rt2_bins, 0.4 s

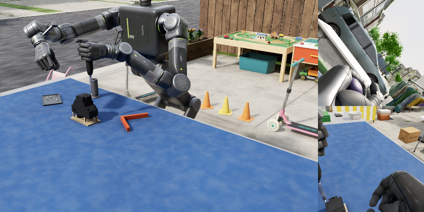R 594 11 998, -37 37 -85, 71 70 0, 0, tips 18 37 106, 18 57 108, 7 43 74, -10 40 66, -22 39 60. L 552 89 1113, 58 -80 13, -80 -59 -11, 0, tips 36 -63 103, 20 -35 70, 6 -34 70, -9 -30 65, -22 -31 60. Base. Camera 1397 1328 1423, -69 -62 -38, -66 75 0

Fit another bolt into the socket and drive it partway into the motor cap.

0 128 128 128 128 128 128 255 128 128 128 128 128 128 128 128 128 128 128 128 128 128 128 129 127 117 128 128 128 255 128 128 128 128 128 128 128 128 128 128 128 128 128 128 128 128 128 128
